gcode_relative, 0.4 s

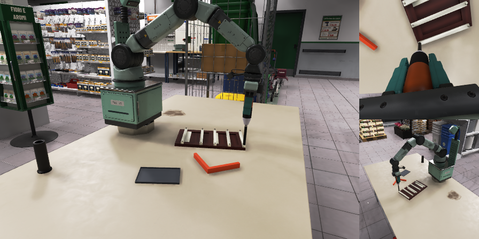R 570 -21 180, -6 0 -100, -12 99 1, 36. Camera 700 -980 450, -39 86 -32, 91 41 0

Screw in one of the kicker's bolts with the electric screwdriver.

G91 G1 X0.1 Y0.1 Z-1.0 A0.0 B0.0 C0.0 S1.4
